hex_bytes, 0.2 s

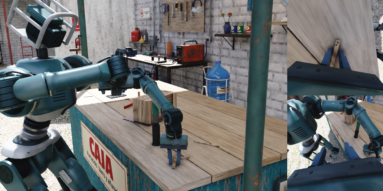R -115 231 1030, -18 49 85, 98 1 20, 60. L 112 586 1168, 2 100 7, -97 0 23, 24. Base. Camera 599, -1 24 97, 100 3 0

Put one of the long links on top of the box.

8008008008008008007588028027FA800800800FEE800800800
